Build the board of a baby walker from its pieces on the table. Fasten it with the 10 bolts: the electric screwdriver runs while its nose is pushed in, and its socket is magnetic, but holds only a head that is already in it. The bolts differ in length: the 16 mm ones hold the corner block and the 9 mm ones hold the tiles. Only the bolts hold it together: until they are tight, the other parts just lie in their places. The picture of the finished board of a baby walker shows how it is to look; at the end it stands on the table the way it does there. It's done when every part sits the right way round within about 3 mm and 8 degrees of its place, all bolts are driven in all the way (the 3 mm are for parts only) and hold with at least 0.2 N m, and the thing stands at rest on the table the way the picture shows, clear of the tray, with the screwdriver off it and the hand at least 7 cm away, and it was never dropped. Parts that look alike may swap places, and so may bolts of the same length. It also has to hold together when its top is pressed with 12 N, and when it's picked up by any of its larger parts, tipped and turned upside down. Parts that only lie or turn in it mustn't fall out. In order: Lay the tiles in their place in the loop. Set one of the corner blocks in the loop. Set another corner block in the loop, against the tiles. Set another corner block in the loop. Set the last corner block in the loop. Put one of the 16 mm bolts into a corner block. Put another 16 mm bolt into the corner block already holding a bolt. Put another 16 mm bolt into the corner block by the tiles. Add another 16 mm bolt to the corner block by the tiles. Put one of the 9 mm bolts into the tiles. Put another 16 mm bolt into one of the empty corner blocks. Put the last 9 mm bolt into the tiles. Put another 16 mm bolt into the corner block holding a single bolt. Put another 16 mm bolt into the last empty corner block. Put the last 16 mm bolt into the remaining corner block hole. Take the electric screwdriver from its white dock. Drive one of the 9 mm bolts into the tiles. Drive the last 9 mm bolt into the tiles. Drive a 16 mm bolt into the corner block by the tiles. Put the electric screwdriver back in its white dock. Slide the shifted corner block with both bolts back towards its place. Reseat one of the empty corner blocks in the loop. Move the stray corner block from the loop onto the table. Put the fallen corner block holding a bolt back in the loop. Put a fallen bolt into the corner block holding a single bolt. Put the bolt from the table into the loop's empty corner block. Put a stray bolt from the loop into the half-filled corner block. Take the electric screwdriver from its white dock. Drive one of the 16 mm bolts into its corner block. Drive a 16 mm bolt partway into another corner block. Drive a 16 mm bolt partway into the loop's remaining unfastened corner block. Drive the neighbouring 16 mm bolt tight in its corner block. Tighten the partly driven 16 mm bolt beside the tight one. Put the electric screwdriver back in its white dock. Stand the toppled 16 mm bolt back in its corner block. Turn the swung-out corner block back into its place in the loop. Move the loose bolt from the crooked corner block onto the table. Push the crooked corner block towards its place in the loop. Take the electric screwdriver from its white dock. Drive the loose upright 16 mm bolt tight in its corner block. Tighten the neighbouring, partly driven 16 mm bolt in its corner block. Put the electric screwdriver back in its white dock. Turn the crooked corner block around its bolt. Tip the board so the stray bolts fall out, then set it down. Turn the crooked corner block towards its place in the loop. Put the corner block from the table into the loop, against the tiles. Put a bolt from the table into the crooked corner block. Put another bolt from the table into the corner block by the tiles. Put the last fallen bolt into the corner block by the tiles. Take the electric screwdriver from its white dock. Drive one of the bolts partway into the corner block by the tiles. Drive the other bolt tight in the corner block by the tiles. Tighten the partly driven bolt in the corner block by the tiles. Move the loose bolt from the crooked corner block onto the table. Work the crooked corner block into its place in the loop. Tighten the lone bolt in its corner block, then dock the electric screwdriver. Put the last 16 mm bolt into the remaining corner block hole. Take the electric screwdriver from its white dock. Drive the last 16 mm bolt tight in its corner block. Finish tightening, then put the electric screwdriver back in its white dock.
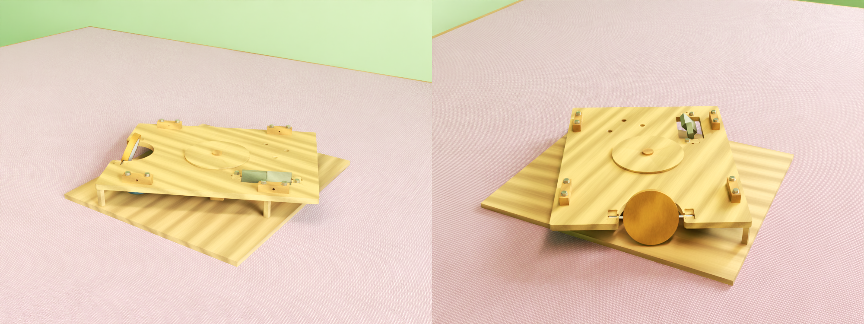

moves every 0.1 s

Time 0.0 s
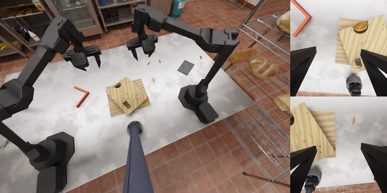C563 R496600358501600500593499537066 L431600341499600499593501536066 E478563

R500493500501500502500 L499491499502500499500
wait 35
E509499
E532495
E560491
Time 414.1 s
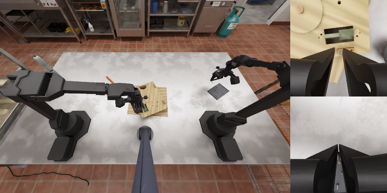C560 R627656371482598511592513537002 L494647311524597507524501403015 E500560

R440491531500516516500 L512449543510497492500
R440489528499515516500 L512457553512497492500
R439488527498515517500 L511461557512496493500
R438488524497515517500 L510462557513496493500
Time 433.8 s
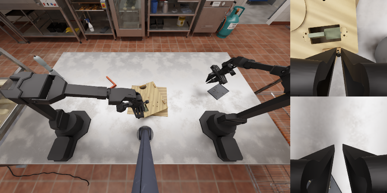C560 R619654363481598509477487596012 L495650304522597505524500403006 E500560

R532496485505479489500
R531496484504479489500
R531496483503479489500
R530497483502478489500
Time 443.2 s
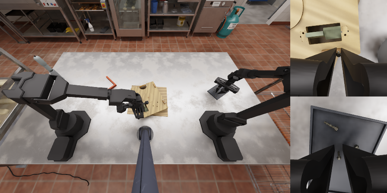C560 R641667349503600504424499565012 L495653304522597505524499403006 E500560

hold
R501502500500500500488
hold
hold
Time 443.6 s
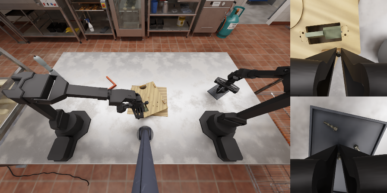C560 R641667349503600505424499565002 L495653304522597505524499403006 E500560

hold
hold
hold
hold
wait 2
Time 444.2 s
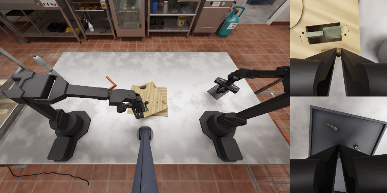C560 R641667349503600505424499565002 L495653304522597505524499403006 E500560

hold
hold
hold
hold
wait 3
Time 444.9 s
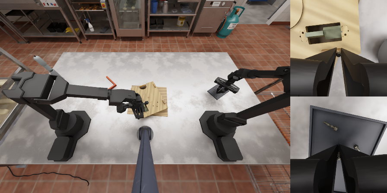C560 R641667349503600505424499565002 L495653304522597505524499403006 E500560

hold
R501497501501500500500 L502498501
R502488505502500499500
R502477507503500499500 L502499501
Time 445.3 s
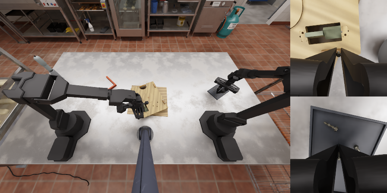C560 R641666349502600504424499565002 L495653304522597505524499403006 E500560

R502466507 L502500500
R502461507 L502501499
R502465505 L502501499
R501473505 L502500499
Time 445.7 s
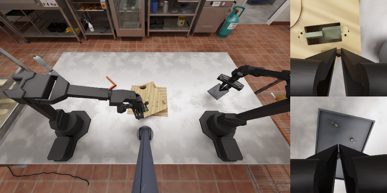C560 R641657349503600505424499565002 L495654304523597505524499403006 E500560

L502500499
hold
hold
hold
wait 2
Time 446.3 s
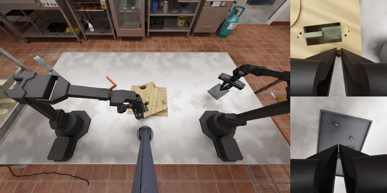C560 R641656349503600505424499565002 L495655304523597505524499403006 E500560

hold
hold
hold
hold
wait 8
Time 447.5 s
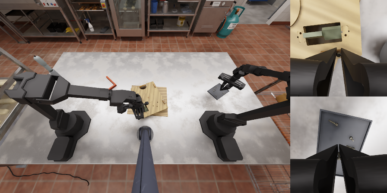C560 R641656349503600505424499565002 L495655304522597505524499403006 E500560

hold
hold
hold
hold
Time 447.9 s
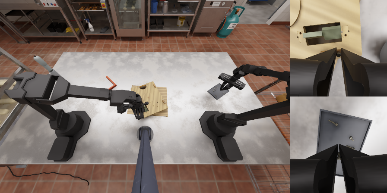C560 R641656349503600505424499565002 L495655304522597505524499403006 E500560

hold
hold
hold
hold
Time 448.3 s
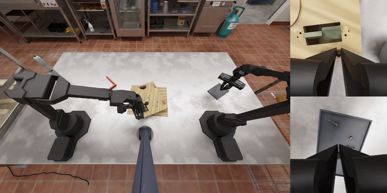C560 R641656349503600505424499565002 L495655304522597505524499403006 E500560

hold
hold
hold
hold
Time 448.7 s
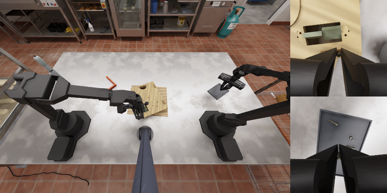C560 R641656349503600505424499565002 L495655304522597505524499403006 E500560

hold
hold
R501493506502499498500 L502495500500500499514
R501496508501498497500 L503491501500500498505
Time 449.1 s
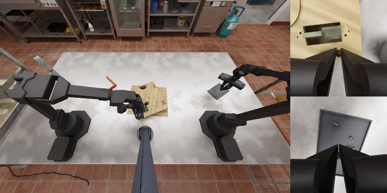C560 R641656349503600505424499565002 L495655304522597505524499403007 E500560

R500497511501495494500 L504489501500500497500
R500498515500492491500
R499498520500489488500 L504484502
R498496525500486485500 L505474501501500496500
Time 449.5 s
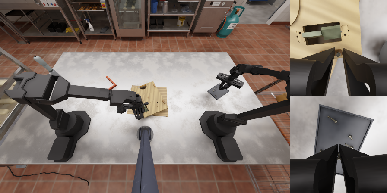C560 R640656351510599503420506560002 L495655304522597505524499403011 E500560

R495494529501483483500 L505464502501498495500
R493492533503482482500 L508453505500495493500
R490491535504481483500 L510454510498490492500
R487489537506481483500 L514466517496485492500
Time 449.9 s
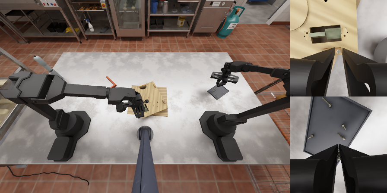C560 R638656359527596507413521545002 L496648304523597505527498404011 E500560

R483488538507481484500 L515477523494481491500
R479487539508481485500 L516481527493479490500
R476487540509480485500 L517484527493478490500
R473486540510480486500 L518485528493478490500
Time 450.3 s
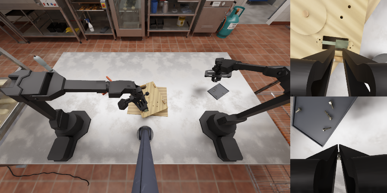C560 R632654369540590519410534529002 L499644312529595504548489413011 E500560

R469486540510479487500 L518485528493478490504
R464486540511479488500 L517484528493479490500
R459486539512479489500 L516484529493478490500
R454485537512479490500 L515484529493478489500
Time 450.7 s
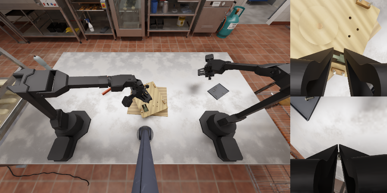C560 R621651380546581536411544513002 L503642320536593504566478428015 E500560

R449484535512478491500 L515484530493478489500
R445484532513478492500 L515483531493479489500
R441484529513478493500 L514483532493479489500
R438483526513478494500 L514482532493479489500
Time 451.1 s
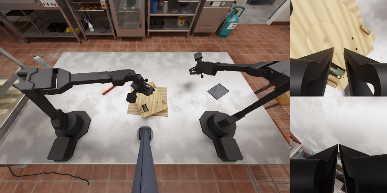C560 R605648389543571556414552499002 L506640329543590506579466449015 E500560

R435482523513477495500 L513482533493479489500
R433481520513477496500 L512482533492479489500
R432482516513478497500 L510482535492479489500
R431482512512478498500 L508481536492479489500
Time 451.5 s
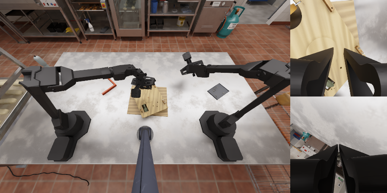C560 R585645394531562572419557486002 L508637338549587508585454472015 E500560

R431483507512478499500 L507480536493479489500
R431484504511478499500 L506479536493479488500
R431485500511479500500 L506479535493480488500
R430485497510479500500 L505480536493480488500
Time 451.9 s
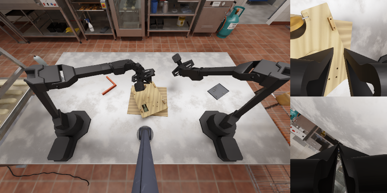C560 R564642394514553584425561474002 L509634349555583513583445497015 E500560

R430486492510479501500 L504480537492480488500
R431486487510479501500 L503480538492480488500
R432486483509479502500 L502479539492480487500
R433486480509479502500 L501478540493480487500
